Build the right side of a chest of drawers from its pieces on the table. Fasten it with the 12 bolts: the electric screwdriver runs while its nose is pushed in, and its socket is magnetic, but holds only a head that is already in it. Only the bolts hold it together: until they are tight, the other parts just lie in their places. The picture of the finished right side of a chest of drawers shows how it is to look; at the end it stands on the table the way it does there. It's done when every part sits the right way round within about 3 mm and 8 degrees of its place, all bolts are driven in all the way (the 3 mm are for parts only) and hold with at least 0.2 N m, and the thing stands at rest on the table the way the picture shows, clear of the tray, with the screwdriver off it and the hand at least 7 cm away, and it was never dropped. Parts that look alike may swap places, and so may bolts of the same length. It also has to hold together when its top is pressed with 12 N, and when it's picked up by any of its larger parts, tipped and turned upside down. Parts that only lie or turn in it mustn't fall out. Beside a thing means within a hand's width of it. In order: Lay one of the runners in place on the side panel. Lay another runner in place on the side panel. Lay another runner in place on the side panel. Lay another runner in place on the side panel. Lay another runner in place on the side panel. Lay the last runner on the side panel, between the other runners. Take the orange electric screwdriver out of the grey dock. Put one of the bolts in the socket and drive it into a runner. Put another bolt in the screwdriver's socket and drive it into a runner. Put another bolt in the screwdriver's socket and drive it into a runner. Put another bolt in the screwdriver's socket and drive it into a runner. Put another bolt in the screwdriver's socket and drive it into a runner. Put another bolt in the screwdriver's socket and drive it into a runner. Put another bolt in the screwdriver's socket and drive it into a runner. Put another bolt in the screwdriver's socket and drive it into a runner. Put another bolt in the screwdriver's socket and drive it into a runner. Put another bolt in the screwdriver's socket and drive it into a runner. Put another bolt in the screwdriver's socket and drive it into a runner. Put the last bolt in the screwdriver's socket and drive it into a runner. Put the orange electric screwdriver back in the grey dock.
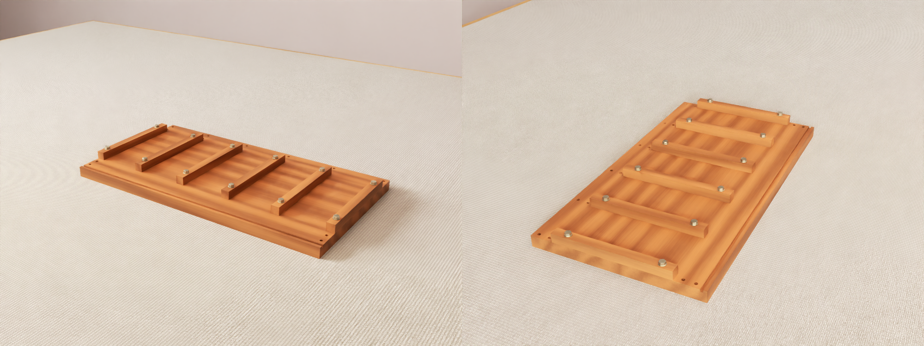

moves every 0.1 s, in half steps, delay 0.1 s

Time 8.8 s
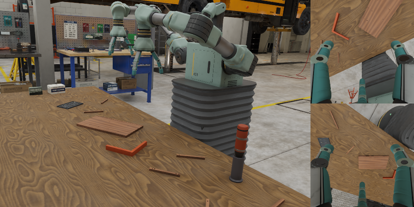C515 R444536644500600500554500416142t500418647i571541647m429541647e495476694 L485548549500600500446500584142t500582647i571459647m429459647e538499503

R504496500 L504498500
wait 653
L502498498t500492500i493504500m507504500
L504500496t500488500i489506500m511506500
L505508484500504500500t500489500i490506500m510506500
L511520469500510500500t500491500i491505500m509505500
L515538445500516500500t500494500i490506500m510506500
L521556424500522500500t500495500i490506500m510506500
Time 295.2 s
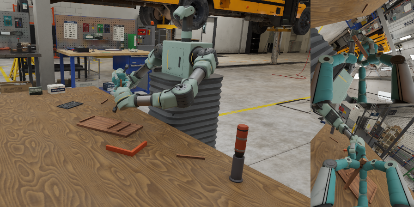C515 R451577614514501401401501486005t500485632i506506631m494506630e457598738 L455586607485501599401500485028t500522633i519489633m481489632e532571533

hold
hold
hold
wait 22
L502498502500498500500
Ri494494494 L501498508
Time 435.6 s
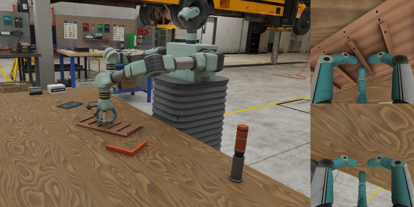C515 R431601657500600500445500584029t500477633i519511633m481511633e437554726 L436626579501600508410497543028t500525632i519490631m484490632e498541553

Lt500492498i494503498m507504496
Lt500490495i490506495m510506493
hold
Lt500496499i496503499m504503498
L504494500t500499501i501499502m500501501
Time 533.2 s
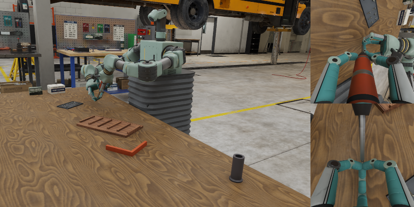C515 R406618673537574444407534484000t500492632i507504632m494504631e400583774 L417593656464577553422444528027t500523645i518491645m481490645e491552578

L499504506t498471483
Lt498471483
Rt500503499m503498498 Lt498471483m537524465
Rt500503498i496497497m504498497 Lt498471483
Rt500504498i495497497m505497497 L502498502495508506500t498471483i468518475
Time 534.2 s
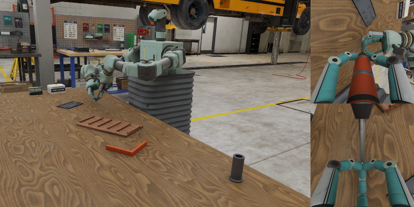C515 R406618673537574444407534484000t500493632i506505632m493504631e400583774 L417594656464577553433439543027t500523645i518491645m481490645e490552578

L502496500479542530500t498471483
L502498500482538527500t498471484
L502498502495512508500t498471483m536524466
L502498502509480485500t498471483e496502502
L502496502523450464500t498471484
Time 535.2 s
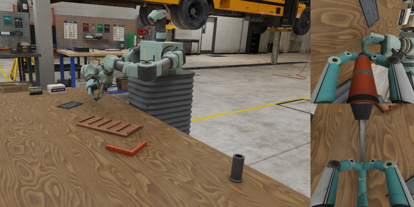C515 R406618673537574444407534484000t500493632i506505632m494504631e399583774 L417594657464577553420446525027t500523645i518491645m481490645e490552578

Rt500503498i496497497 L502496502521454468500t498471483
Rm504497498 L502496502521456468500t498471483
L502496500519460472500t498471483
L502496500516464475500t498471484
L504496500512476483500t498471484m536524466
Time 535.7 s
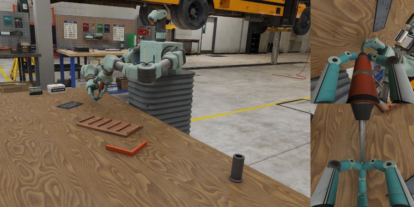C515 R406618673537574444407534484000t500492632i506504632m493504632e399583774 L417594657465577554407464491027t500523645i518491645m481490645e490555579

Lt498471483
L504494498t498471484
Rm504498497 L504490496500498498500t498471484m537524465
L506488497t498471484
L506488495t498471484
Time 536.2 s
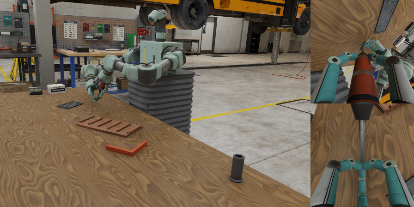C515 R406618673537574444407534484000t500492632i506504632m494504632e399583774 L417594657465577554406470482027t500523645i518491645m481490645e490556579

Lt498471484m536523466
L504492496t498471484
Lt498471484
Lt498471483m537524465
Rt500504497 Lt498471483
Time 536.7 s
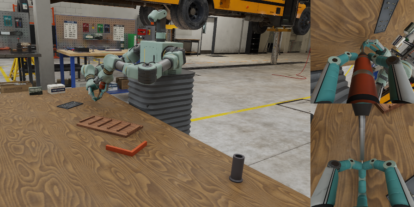C515 R406618673537574444407534484000t500492632i506504632m494504632e399583774 L417593656465577554406470482027t500523645i518491645m481490645e490555578

Lt498471484m536524466
Ri496497497 Lt498471484
Lt498471484
Lt498471484
Lt498471484i468519475
Lt498471484
Lt498471484
Lt498471484
Lt498471484
Lt498471484
Lt498471484
Lt498471484
Lt498471484
Lt498471484
Lt498471484
Lt498471484
Ri496498498 Lt498471484
Lt498471484
Lt498471484
Rt500504498 Lt498471484
Lt498471484m537523466
Lt498471484
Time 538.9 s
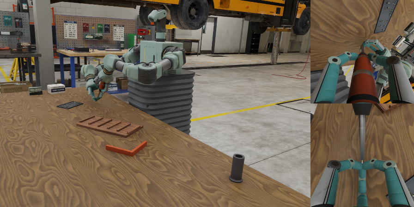C515 R406618673537574444407534484000t500492632i506504633m494504632e399583774 L417593656465577554406470482027t500523645i518491645m481490645e490555578

Ri496497497 Lt498471484
Lt498471484
Lt498471484
Lt498471484
Lt498471484
Lt498471484
Lt498471484
Lt498471484
Lt498471484
Lt498471484
Lt498471484
Lt498471484
Lt498471484
Lt498471484
Lt498471484i468518475
Lt498471484
Lt498471484
Lt498471484
Lt498471484
Lt498471484
Lt498471484
Lt498471484
Lt498471484
Lt498471484
Lt498471484
Lt498471484
Lt498471484
Lt498471484
Lt498471484
Lt498471484
Lt498471484
Lt498471484
Lt498471484i467518474
Lt498471484
Lt498471484
Lt498471483m536524466
Lt498471483
Lt498471484
Lt498471484
Lt498471484
Lt498471484
Lt498471484
Lt498471484
Lt498471484
Lt498471484
Lt498471484
Lt498471484
Lt498471484
Lt498471484
Lt498471484
Lt498471484
Lt498471484
Lt498471484m537523466
Lt498471484
Lt498471484
Ri495497496 Lt498471484
Lt498471484
Lt498471484
Lt498471484
Lt498471484
Lt498471484
Lt498471484
Lt498471484
Lt498471484
Lt498471484
Lt498471484
Lt498471484
Lt498471484
Lt498471484
Lt498471484
Lt498471484
Lt498471484
Lt498471484
Lt498471484
R502498500t500503498i496497497 Lt498471484
Rt500501499i498499499m502499499 Lt498471484
Rt500499500i501500500m499500500 Lt498471484
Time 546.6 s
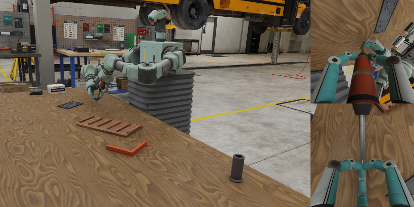C515 R406618673537574444407534484000t500492633i507504633m494504632e399583774 L417593656465577554406470482027t500523645i518491645m481490645e490555578

Rt500498500i502501500m498501500 Lt498471484
Rt500496500i504502500m496502500 Lt498471484
Lt498471484
Lt498471484m536523467
Rt500499500 Lt498471484
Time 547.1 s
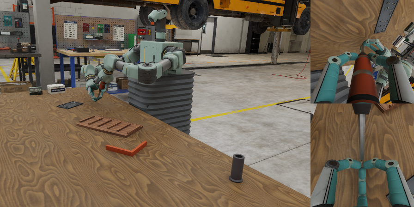C515 R406618673537574444407534484007t500488633i510506633m490506632e399583774 L417593656465577554406470482027t500523645i518491645m481490645e491555578

Rt500499500i501501500m499501501 Lt498471484
Rt500497500i502501500m497502501 L504494500t498471484m537523466
Ri502501500m498502500 L504492500t498471484
Rm498501500 L506486495t498471484
L511480487t498471484m536523467
L519474470498502500500t498471484
L530470450492504499500t498471484
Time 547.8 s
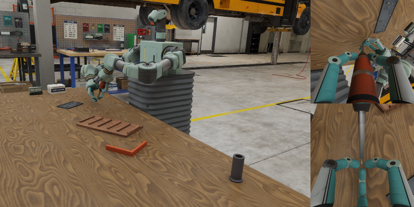C515 R406618673537574444407534484013t500485633i512507633m487507633e399583774 L418592655465577554406470482027t500523645i518491645m481490645e491554578

R502498502 L543472425486508499500t498471484m537523466
L554478404480512496500t498471484
R497504506502502500500 L562482387476514496500t498471484
R491510509504506496500 L567486377474516496500t498471484m536523467
R477512512515520491500 L567484371474518496500t498471484e581446471
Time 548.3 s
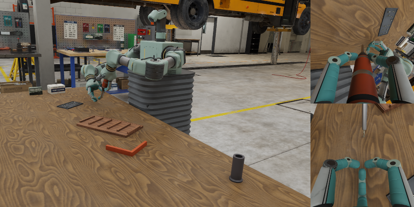C515 R406618673537574444407534484014t500485633i513507633m487507633e399583774 L425588641469582548405470490027t500523645i518491645m481490645e501548572

R463510511527536484500e491488485 L568484369472518494500t498471484
R447500507544558478500 L567484371472518494500t498471484m537523466
R438494503557576471500 L565488371472518494500t498471484
R428486500563592469500 L565486373475518492500t498471484
R424478497563602469500 L563484371475518492500t498471484m536523467
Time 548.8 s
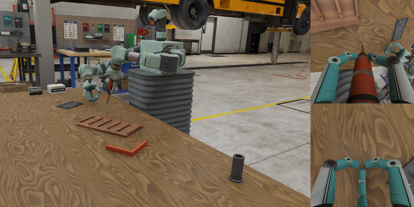C515 R400621675533580449410542508014t500485633i513507633m487507633e398580772 L437586618476590537404472504027t500523645i518491645m481490645e517539567

R424478497563608473500 L565486371475520492500t498471484e557458495
R424478497560610477500 L568486369473520492500t498471484i467519473m537523466
R426480498558612483500e474466425 L569484372475520490500t498471484
R426480496553614489500 L569484372475520490500t498471484
R426480496551618494500 L567484373475520488500t498471484
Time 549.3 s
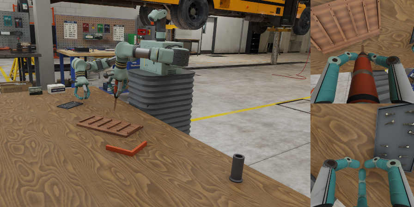C515 R383617675520593470456536582014t500485633i513507633m487507633e391573759 L451584589485596523405480522027t500523645i518491645m481490645e530531566

R426480496546618498500 L567486373475520488500t498471484
R428484496542616504500e483450424 L565486373475520488500t498471484
R430490498538610507500e484444428 L565488375477520488500t498471484
R440498499529592511500 L560494385479518488500t498471484
R456508500521570510500e494464451 L553504402481516488500t498471484
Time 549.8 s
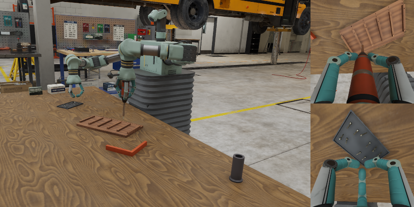C515 R368615674506599491530507595014t500485633i513507633m487507633e388565746 L464583564494599509408492537027t500523645i518491645m482490645e538527566

R474512502513544507500 L538518429485512491500t498471484
R486510503 L524530458t498471484
R494506503 L512530481494504497500t498471484
L506522495t498471484
L502508500t498471484
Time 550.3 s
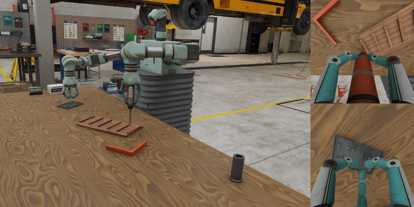C515 R362617674500600500559500581014t500485633i513507633m487507633e387560740 L472587549500600500411500545027t500523645i518491645m482490645e540527566

R502498502 Lt498471484
Lt498471484
Lt498471484
Lt498471484
Lt498471484
Lt498471484
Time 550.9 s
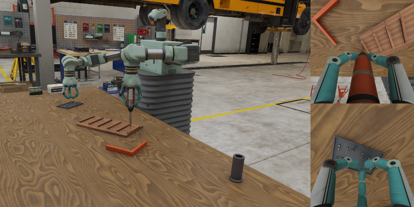C515 R361617674500600500559500581014t500485633i513507633m487507633e387560740 L472589549500600500411500545027t500523645i518491645m482490645e540527566

Lt498471484
Lt498471484
Lt498471484
Lt498471484
Lt498471484
Lt498471484
Lt498471484
Lt498471484
Lt498471484
Lt498471484
Lt498471484
Lt498471484
Lt498471484
Lt498471484
Lt498471484
Lt498471484
Lt498471484
Lt498471484
Lt498471484
Lt498471484
Lt498471484
Lt498471484
Lt498471484
Lt498471484i466518473
Lt498471484
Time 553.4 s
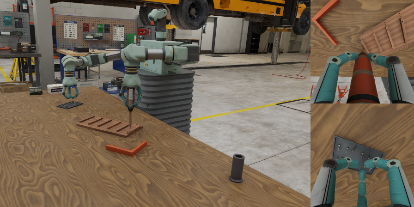C515 R362617674500600500559500581014t500485633i513507633m487507633e387560740 L472589549500600500411500545027t500523645i518491645m481490645e540527566

Lt498472484m537523467
Lt498472484
Lt498472484
Lt498471484
L500496504t498471484
Lt498472484
L498500504t498472484
L496504504t498472484
L496506504t498471484
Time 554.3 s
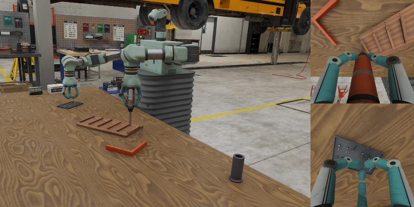C515 R362617674500600500559500581014t500485633i513507633m487507633e387560740 L472589549500600500411500545027t500523645i518491645m481491645e540528566

L496506504t498471484m537522467
L498502504t498472484
L498500504t498472484
Lt498472484
Lt498472484
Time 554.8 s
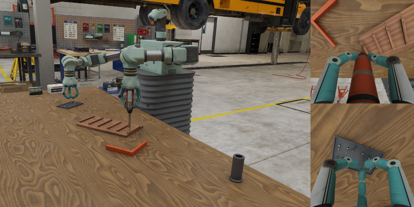C515 R362617674500600500559500581014t500485633i513507633m487507633e387560740 L471591549500600500411500545027t500523645i518491645m482490645e539528566

Lt498472484
Lt498472484
L502494502t498472484
Lt498472484
Lt498472484
Lt498472484
L502496504t498472484
L502500504t498472484i466519472
L502504504t498472484
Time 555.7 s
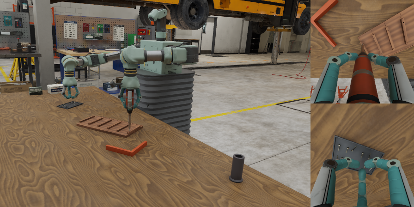C515 R362617674500600500559500581014t500485633i513507633m487507633e387560740 L471591549500600500411500545027t500523645i518491645m482490645e539528566

Lt498472484
Lt498472484
Lt498472484
Lt498472484
Lt498472484
Lt498472484
Lt498472484
Lt498472484
Lt498472484
Lt498472484
Lt498472484
Lt498472484
Lt498472484
Lt498472484
Lt498472484
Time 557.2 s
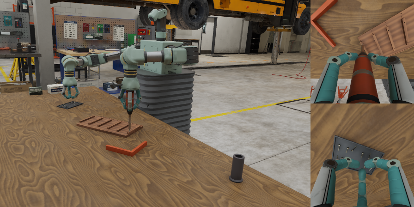C515 R362617674500600500559500581014t500485633i513507633m487507633e387560740 L471592549500600500411500545027t500523645i518491645m482490645e539529566

Lt498472484
Lt498472484
Lt498472484
Lt498472484
Lt498472484
Lt498472484
Lt498472484
Lt498472484
Lt499472484
Lt499472484
Lt499472484
Lt499472484
Lt499472484
Lt499472484
Lt499472484
Lt499472484
Lt499472484
Lt499472484
Lt499472484
Lt499472484
Lt499472484
Lt499472484
Lt499472484
Lt499472484
Lt499472484
Lt499472484i466518472
Lt499472484
Lt499472484
Lt499472484
Lt499472484
Lt499472484
Lt499472484
Lt499472484
Lt499472484
Lt499472484
L500496502t499472484
L500500502t499472484
L500504504t499472484
L500506504t499472484
L500504504t499472484
Lt499472484
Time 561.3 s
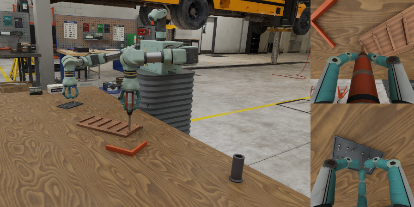C515 R362617674500600500559500581014t500485633i513507633m487507633e387560740 L471594549500600500411500545027t500523645i518491645m482490645e539530566

Lt499472484
Lt499472485
Lt499472484
Lt499472484
Lt499472484
Lt499472484
Lt499472484
L502498504t499472484
L502502504t499472484
L502506504t499472484
L502510502t499472484
L500512502t499472484
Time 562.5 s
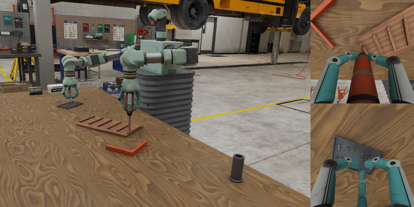C515 R362617674500600500559500581014t500485633i513507633m487507633e387560740 L471595549500600500411500545027t500523645i518491645m482490645e539530566

Lt499472484
L500508502t499472485
Lt499472484m537522468
L502508502t499472484m536522468
Lt499472484
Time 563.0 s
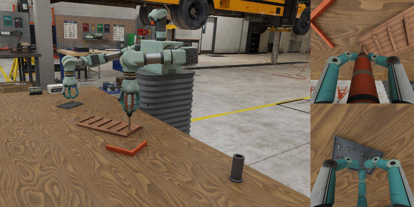C515 R362617674500600500559500581014t500485633i513507633m487507633e387560740 L470595549500600500411501545027t500522645i518490645m481490645e539530566

Lt499472485m537522468
Lt499472485
Lt499472484i466519471
Lt499472484
R502498502500502500500 L502506502t499472484
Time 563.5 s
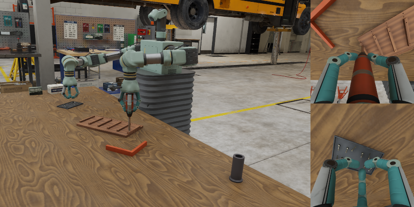C515 R362617674500600500559500581014t500485633i513507633m487507633e387560740 L470596549500600500411501545027t500522645i518490645m481490645e539530566

Lt499472484
L502508502t499472484
Lt499472484
Lt498472484
Lt498472484
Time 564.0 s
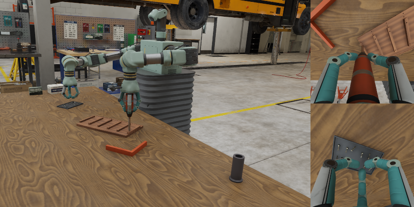C515 R362617674500600500560500580014t500485633i513507633m487507633e387560740 L470596549500600500411501545027t500522645i518490645m481490645e539531566

Lt498472484
Lt498472484
Lt498472484
Lt498472484
L502506502t498472484
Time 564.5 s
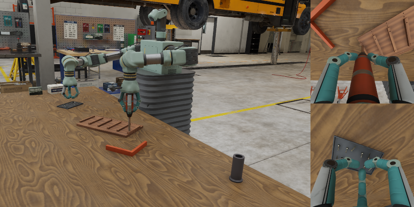C515 R362617674500600500560500580014t500485633i513507633m487507633e387560740 L470596549500600500411501545027t500522645i518490645m481490645e539531566

Lt498472484
L502508502t498472484
Lt498472484
Lt498472484
Lt498472484
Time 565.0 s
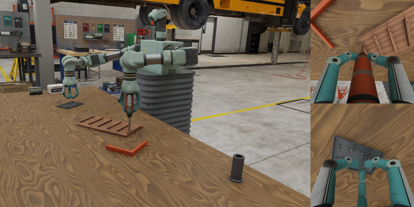C515 R362617674500600500560500580014t500485633i513507633m487507633e387560740 L470596549500600500411501545027t500522645i518490645m481490645e539531566

Lt498472484
Lt498472484
Lt498472484
L502506502t498472484
Lt498472484m537521468
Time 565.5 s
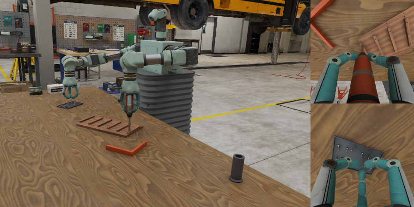C515 R362617674500600500560500580014t500485633i513507633m487507633e387560740 L470596549500600500411501545027t500522645i518490645m481490645e539531566

L502506502t498472484
Lt498472484
L502506502t498472484
Lt498472484
L502506502t498472484
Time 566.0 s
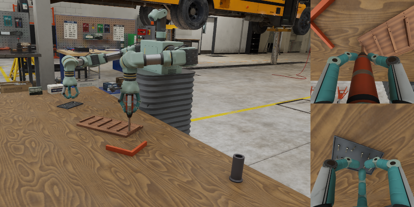C515 R362617674500600500560500580014t500485633i513507633m487507633e387560740 L470597549500600500411500545027t500522645i518490645m482490645e539531566

Lt498472484
L502508502t498472484
Lt498472484
Lt498472484
Lt498472484
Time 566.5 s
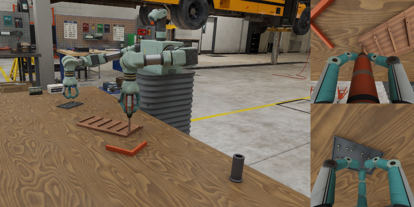C515 R362617674500600500560500580014t500485633i513507633m487507633e387560740 L470597549500600500411500545027t500522645i518490645m481490645e539531566

Lt498472484m536520470
Lt498472484i466520471
Lt498472484m537520469
Lt498472485
Lt498472484
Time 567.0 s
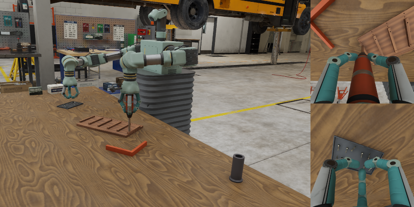C515 R362617674500600500560500580014t500485633i513507633m487507633e387560740 L470597549500600500411500545027t500522645i518490645m481491645e539531566

Lt498472485m537520470
Lt498472485
Lt498472484
Lt498472484
Lt498472484i466521471
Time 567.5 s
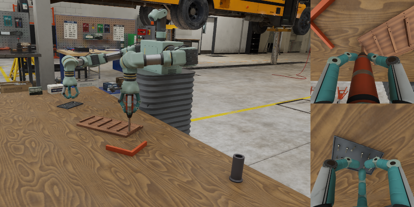C515 R362617674500600500560500580014t500485633i513507633m487507633e387560740 L470597549500600500411500545027t500522645i518490645m481491645e539531566

L502502502t498472484
L502496502t498472484
L504492500502500502500t498472484m537520469
L504490498504500502500t498472484
L508492495507500507500t498472484
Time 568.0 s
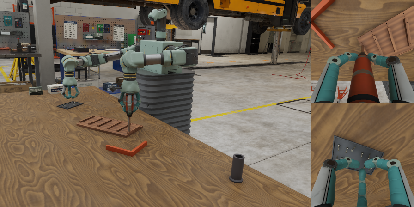C515 R362617674500600500560500580014t500485633i513507633m487507633e387560740 L470596549500600500411500545027t500522645i518490645m481491645e539531566

L511494489513500509500t498472484
L513496485517500512500t498472485
L516498481519500514500t498472484
L516498481521500514500t498472485
L516500481521500514500t498472484
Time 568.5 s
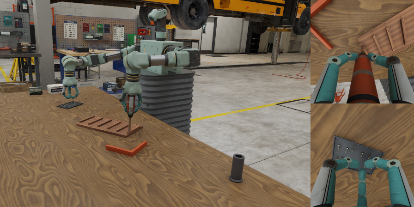C515 R362617674500600500560500580014t500485633i513507633m487507633e387560740 L472596546494599509411490545027t500522645i518490645m481491645e542532566

L516500479521500514500t498472484m538519468
R500498502 L516502481521500514500t498472484
L516502481521500514500t498472484m537519469
L514500483519500514500t498472484
L513500485515500511500t498472484m538519468
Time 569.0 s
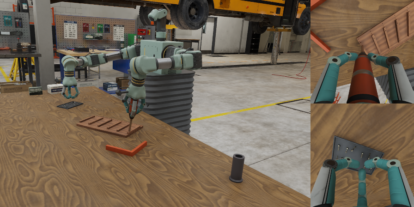C515 R361617674500600500560500580014t500485633i513507633m487507633e387560740 L475597542485596524413476542027t500522645i518490645m481491645e544534566

L511496489513500509500t498472484i466521471
L509492493509500507500t498472484m537519469
L506486495508500505500t498472484
L504478498506500505500t498472485
L502470500t498472484m538520468
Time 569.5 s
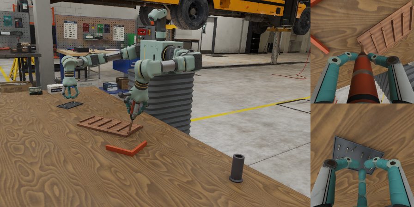C515 R361617673500600500560500580014t500485633i513507633m487507633e387560740 L476597540479593531414468540027t500522645i518490645m481490645e544536566

L502464502t498472484
L500462502t498472484m537519469
L500464502t498472484
L500470502t498472485
L502478504t498472484m538520468
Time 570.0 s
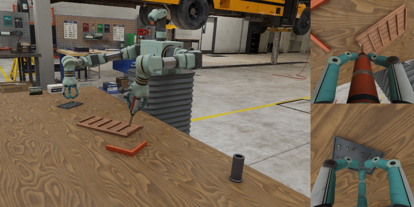C515 R361617674500600500560500580014t500485633i513507633m487507633e387560740 L476592540478592532414466539027t500522645i518491645m481490645e544534566

L502484504t498472484
Lt498472485m538519469
Lt498472484m537519469
Lt498472484
Lt498472485
Lt498472484m538519468
Lt498472484
Lt498472485m538519469
Lt498472484m537519469
Lt498472484
Lt498472485
Lt498472484m538519468
Lt498472484
Lt498472484m538519469
Lt498472484m537519469
Lt498472484
Lt498472485
Lt498472484m538519468
Lt498472484
Lt498472484m538519469
Lt498472484m537519469
